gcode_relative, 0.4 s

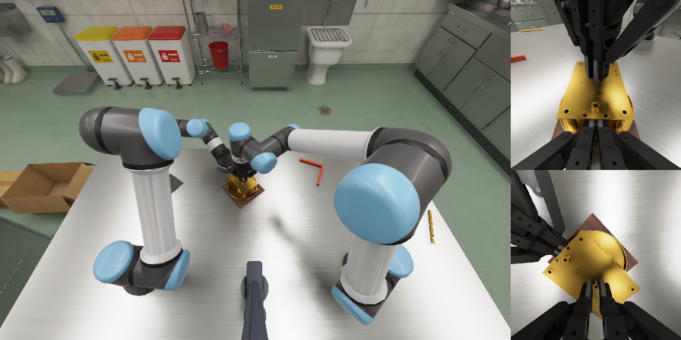R 425 45 112, 2 0 -100, -10 -99 0, 9. L 480 90 69, -66 -56 -51, -64 77 0, 1. Camera -86 -1 856, 60 -1 -80, -2 -100 0

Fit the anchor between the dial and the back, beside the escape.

T1 G91 G1 X0.0 Y0.0 Z0.0 A0.0 B0.0 C0.0 S0.3
T2 G91 G1 X0.0 Y-0.7 Z-0.1 A0.0 B0.0 C-2.5 S0.0
